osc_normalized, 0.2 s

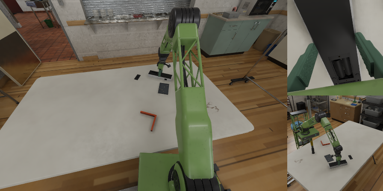R 974 50 41, 0 1 -100, -95 33 0, 70. Base. Head 2 48. Camera 19 197 747, 67 2 -74, 3 -100 0

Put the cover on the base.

[0.000, 0.000, 0.000, 0.000, 0.000, 0.000, -0.63, 0.000, 0.000, 0.000, 0.000, 0.000]
